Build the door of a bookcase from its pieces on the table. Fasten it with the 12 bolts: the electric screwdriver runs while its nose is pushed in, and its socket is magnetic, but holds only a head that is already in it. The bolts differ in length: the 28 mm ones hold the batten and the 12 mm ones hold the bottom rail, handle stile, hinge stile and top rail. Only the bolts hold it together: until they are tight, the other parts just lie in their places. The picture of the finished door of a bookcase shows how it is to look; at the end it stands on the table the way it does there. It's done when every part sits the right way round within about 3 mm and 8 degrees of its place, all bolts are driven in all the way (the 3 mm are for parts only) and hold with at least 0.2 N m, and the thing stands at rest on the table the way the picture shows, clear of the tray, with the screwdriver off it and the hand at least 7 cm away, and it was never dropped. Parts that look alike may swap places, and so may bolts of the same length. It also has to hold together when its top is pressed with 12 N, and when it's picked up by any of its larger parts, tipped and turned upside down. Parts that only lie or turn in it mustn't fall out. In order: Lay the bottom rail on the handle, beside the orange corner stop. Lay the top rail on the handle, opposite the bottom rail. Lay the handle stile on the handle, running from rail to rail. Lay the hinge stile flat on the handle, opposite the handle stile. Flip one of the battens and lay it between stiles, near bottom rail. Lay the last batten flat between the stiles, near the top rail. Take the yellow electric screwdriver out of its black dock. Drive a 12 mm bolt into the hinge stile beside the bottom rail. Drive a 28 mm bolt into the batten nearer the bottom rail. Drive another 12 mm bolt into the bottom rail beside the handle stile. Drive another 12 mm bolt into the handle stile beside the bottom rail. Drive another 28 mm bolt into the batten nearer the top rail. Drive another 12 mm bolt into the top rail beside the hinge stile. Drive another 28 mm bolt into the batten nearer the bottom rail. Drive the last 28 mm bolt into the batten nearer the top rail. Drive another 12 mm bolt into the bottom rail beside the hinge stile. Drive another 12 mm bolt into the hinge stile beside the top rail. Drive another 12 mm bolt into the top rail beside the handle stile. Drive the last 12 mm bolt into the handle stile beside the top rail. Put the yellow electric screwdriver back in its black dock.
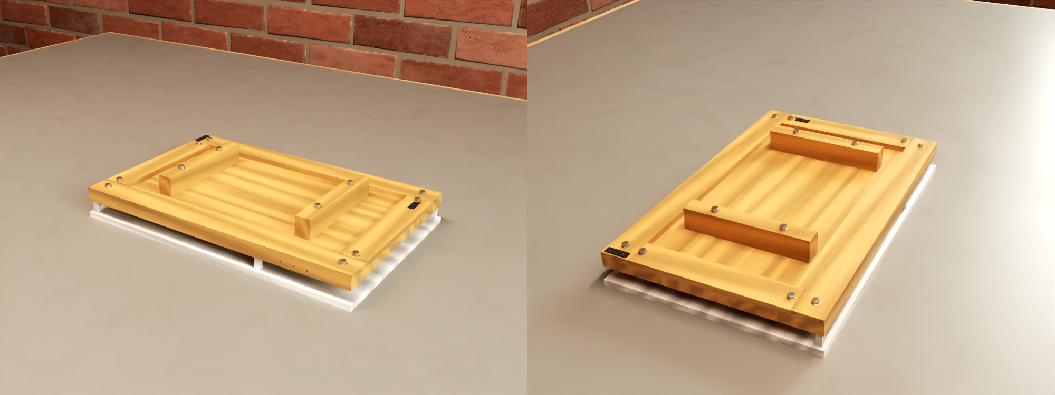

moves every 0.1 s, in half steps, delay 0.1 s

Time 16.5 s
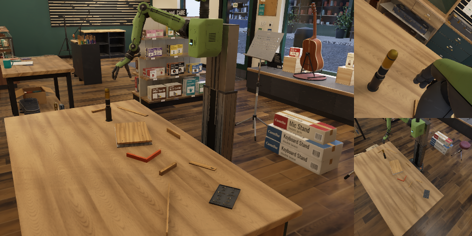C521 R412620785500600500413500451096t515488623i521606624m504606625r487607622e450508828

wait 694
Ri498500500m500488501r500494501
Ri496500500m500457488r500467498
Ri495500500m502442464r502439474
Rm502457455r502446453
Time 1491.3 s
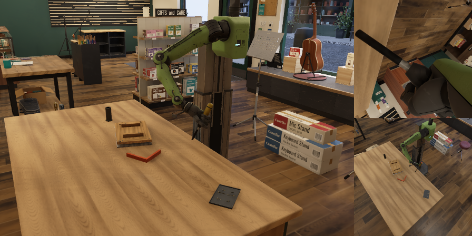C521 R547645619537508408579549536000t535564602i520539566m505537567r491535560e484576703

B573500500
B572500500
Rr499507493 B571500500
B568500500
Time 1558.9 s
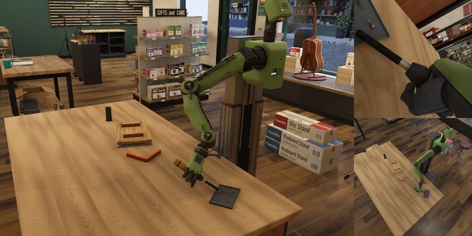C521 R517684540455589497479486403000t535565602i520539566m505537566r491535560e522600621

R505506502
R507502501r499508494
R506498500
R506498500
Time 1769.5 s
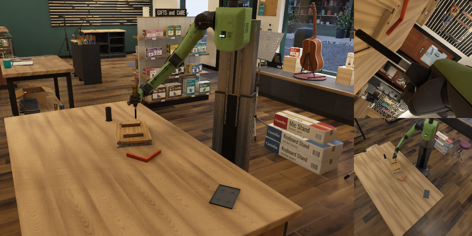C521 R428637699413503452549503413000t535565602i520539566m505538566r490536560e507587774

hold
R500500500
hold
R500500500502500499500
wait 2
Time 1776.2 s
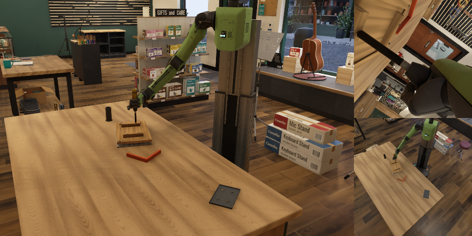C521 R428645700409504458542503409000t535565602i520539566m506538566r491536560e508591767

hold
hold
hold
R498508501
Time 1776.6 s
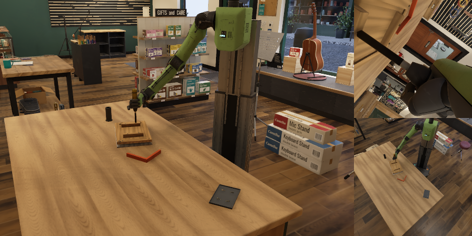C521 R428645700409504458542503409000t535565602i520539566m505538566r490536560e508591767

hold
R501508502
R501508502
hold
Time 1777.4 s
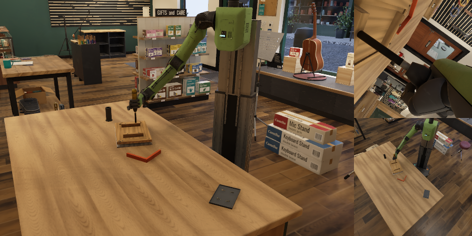C521 R427645700409505459541503409000t535565602i520539566m505538566r490536560e508591767

R501508502499500503500
R501508502
Rr499507494
hold
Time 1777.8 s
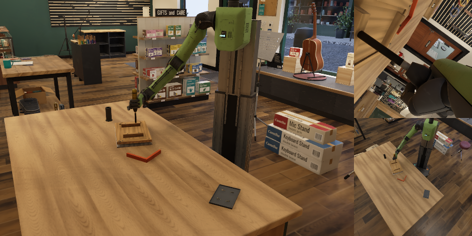C521 R427645700409504459541503409000t535565602i520539566m505538566r490536560e508591766

hold
hold
hold
Rm501508494
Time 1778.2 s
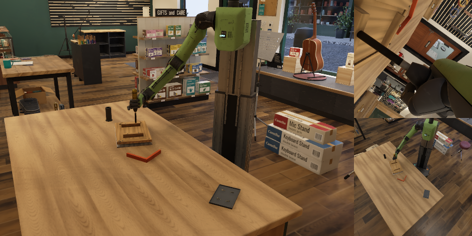C521 R428645700409504459541503409000t535565602i520539566m505538566r490536560e508591767

hold
hold
hold
R500508500
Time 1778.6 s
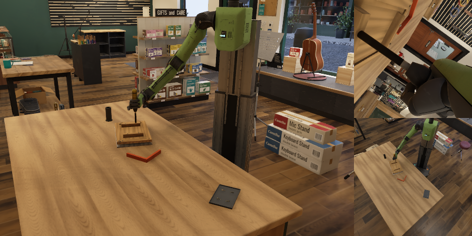C521 R428645700409504459541503409000t535565602i520539566m506538566r490536560e508591766

hold
Rm500508495
Ri501508491
hold
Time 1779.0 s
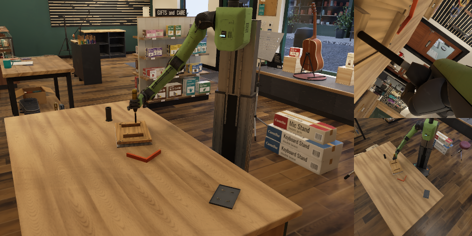C521 R428646700409504459541503409000t535565602i520539566m505538566r490536560e508591766

hold
Rm499508494
hold
hold
hold
hold
Rm500508495
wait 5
Rm501508495
hold
Rr500508493
hold
hold
hold
R501504502r500508494
R503500501499498503500
R503498501m499508494
R503498501501498502500i500508492
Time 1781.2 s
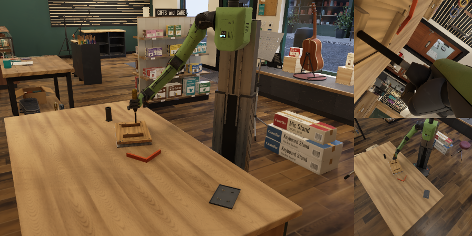C521 R428645700409504458542503409000t535565602i520539566m506538566r491536559e508591767

R508498494505498507500r499508494
R518496486511496517500
R527494480515496522500
R528494480518496523500
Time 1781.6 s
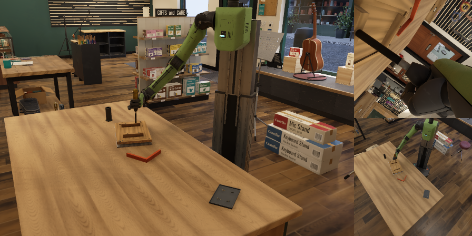C521 R429644698410501457543509410000t535565602i520539566m505538566r491536560e509591769

R525496481517498521500i501508491
R523498482517498519500
R524498484517498519500m500508495
R524500484517498519500
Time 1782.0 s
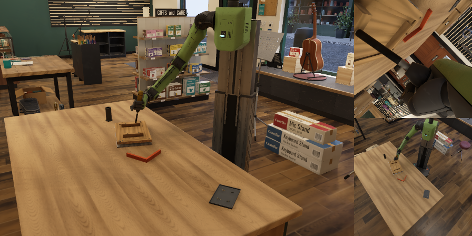C521 R434643695411492455542527413000t535565602i520539566m505538566r491536560e513592771

R522500485514498518500
R518500486512498514500
R513496490511498511500
R508488494509498505500
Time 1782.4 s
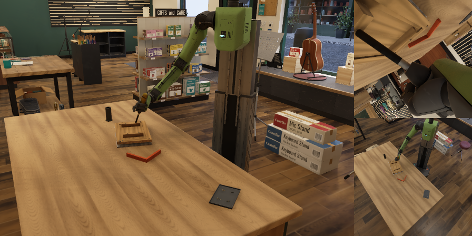C521 R439643691413485453538540417000t535565602i520539566m505538566r491536560e516594770

R511482500504496500500
R515476505502492499500
R525484514502492499500
R534498519502492499500
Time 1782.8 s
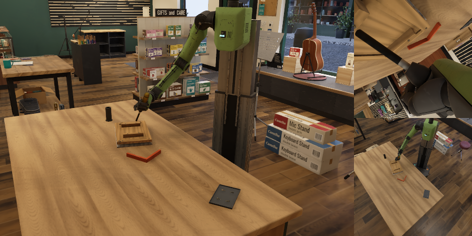C521 R441641691415484450539545419000t535565602i520539566m505538566r491536560e516592774

R530506516500494500500m501508494
Rr499508494
hold
hold
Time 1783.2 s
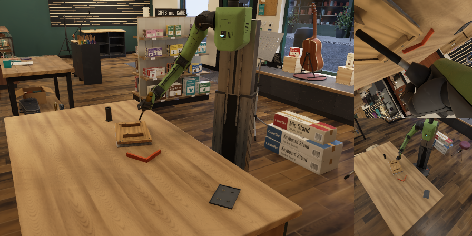C521 R446641693417484447541545421000t535565602i520539566m506538566r491536560e518591778

hold
hold
Rm499508494
hold
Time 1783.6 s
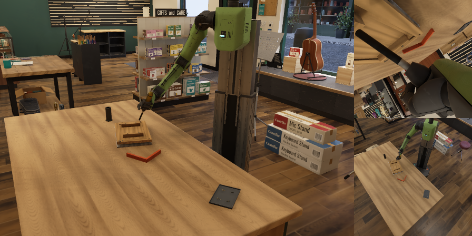C521 R446641693417484447541545421000t535565602i520539566m506538566r490536560e518591778

hold
hold
Rm500508495
hold
hold
hold
hold
hold
hold
hold
hold
hold
hold
hold
hold
hold
Rm500508494
hold
hold
hold
hold
Ri501508491
hold
hold
hold
hold
hold
hold
hold
hold
hold
hold
hold
hold
Rm500508495
hold
hold
hold
hold
hold
hold
hold
hold
hold
hold
hold
hold
hold
hold
Rm500508494
hold
hold
hold
hold
hold
hold
hold
hold
hold
hold
hold
hold
hold
hold
hold
hold
hold
hold
Rm500508495
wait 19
Rm499508494
hold
hold
hold
Rm500508494
hold
hold
hold
hold
hold
hold
hold
Rm501508495
hold
hold
hold
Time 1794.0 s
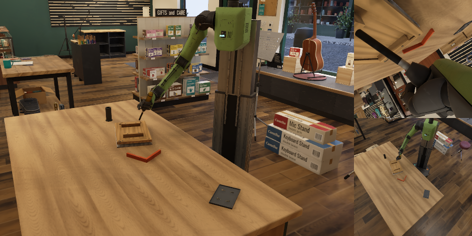C521 R446641693417484447541545421000t535565602i520539566m505538566r490536560e518591778

hold
hold
hold
Rm499508494
hold
hold
hold
hold
hold
hold
hold
hold
Rm500508495
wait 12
Rm501508494
hold
hold
hold
hold
hold
Rm499508494
hold
hold
hold
Rm500508495
hold
hold
hold
hold
hold
hold
hold
Rr500508495
hold
hold
Rm500508494r499508494
hold
hold
hold
hold
Ri500508490
hold
hold
hold
hold
hold
Ri501508491
hold
hold
hold
hold
hold
hold
hold
hold
hold
hold
Rr499507493
hold
hold
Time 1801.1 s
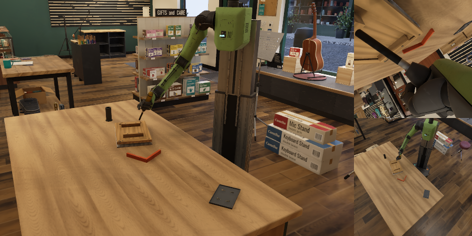C521 R446641693417484447541545421000t535565602i520539566m505538566r490536559e518591778

hold
Rr499508494
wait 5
Rr500508494
hold
Ri501508492
hold
hold
Rm500508495
hold
Rr499508495
hold
hold
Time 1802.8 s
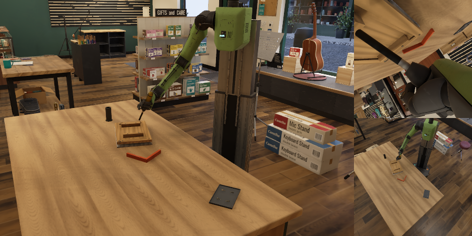C521 R446641693417484447541545421000t535565602i520539566m506538566r490536560e518591778

hold
hold
hold
hold
Ri501508491
Rr499508494
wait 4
Rm500508494
hold
Rr499507493
hold
hold
hold
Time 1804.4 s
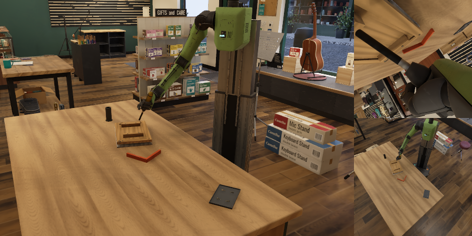C521 R446641693417484447541545421000t535565602i520539566m505538566r491536559e518591778

hold
hold
Rr500508494
hold
hold
hold
hold
Rm499508494
hold
hold
hold
hold
hold
Rm500508495
Rr499508495
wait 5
Ri500508491
hold
Rr499508494
Rm501508494
hold
hold
Rm500508494
hold
Ri501508491
Rr499507493
hold
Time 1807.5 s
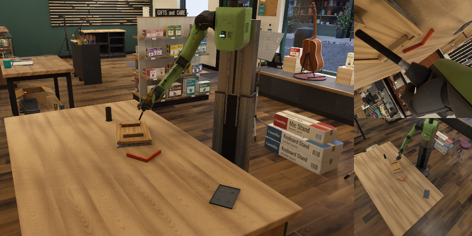C521 R446641693417484447541545421000t535565602i520539566m506538566r490536560e518591778

hold
hold
hold
hold
Rm499508494
hold
Rr500508494
Ri501508491
Rm500508495
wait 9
Rr499508495
hold
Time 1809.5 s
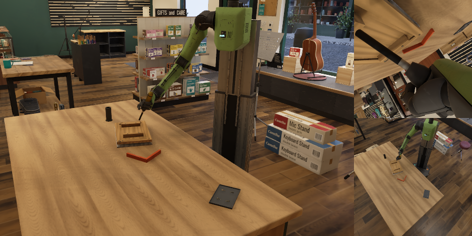C521 R446641693417484447541545421000t535565602i520539566m505538566r491536559e518591778

hold
hold
hold
hold
Rm501508494
hold
Rr499508494
hold
hold
hold
Rm499508494
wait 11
Rr500508493
hold
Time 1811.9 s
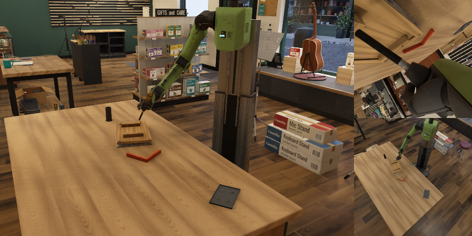C521 R446641693417484447541545421000t535565602i520539566m505538566r490536560e518591778

hold
R500486500501498497500
R500466500501492497500m501508495
R483454501498492494500
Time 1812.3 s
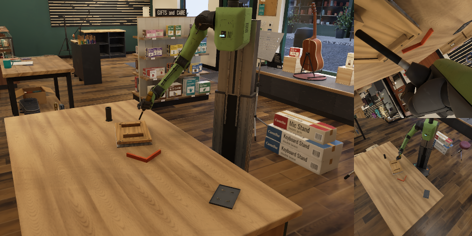C521 R446639693417484446543545421000t535565602i520539566m505538566r491536559e518591779

R451458503493498488500r499508494
R421462502489504483500i501508492m500508495
R406466502486508482500
R402466504486512482500
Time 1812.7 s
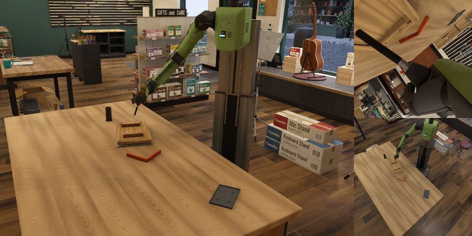C521 R434631694416488446547536419000t535565602i520539566m506538566r490536559e510586780

R403468505485514480500
R405468506485518480500
R403466505485520480500m499508494
R406468504483522481500
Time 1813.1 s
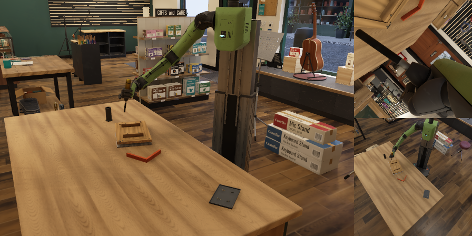C521 R414625695410494457541521411000t535565602i520539566m506538566r490536559e500583773

R414470505483522481500
R430476507487520484500
R445480508490516487500i501508491
R467488505494510492500
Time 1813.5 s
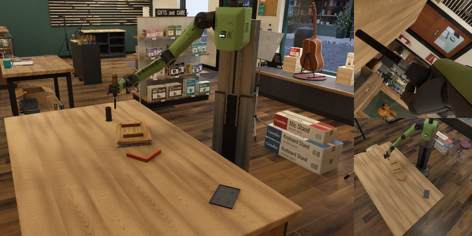C521 R397619697405501470530506405000t535565602i520539566m505538566r490536559e493581765

R486492502
R497498499499502498500
hold
hold
